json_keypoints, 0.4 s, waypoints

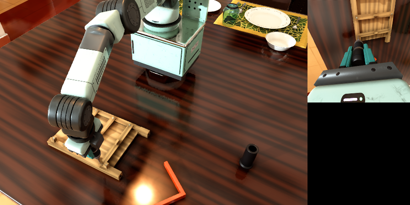R 616 79 174, -23 -12 -96, -97 -9 25, 31. Camera 919 451 813, -61 -34 -71, -49 87 0
{"arm": {"points": [643.9, 93.8, 290.0, 640.4, 81.1, 168.1, 591.1, 76.6, 180.6]}}

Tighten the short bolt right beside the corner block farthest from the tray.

{"arm": {"points": [642.9, 94.3, 287.8, 624.4, 80.2, 169.6, 605.1, 78.5, 174.6]}}
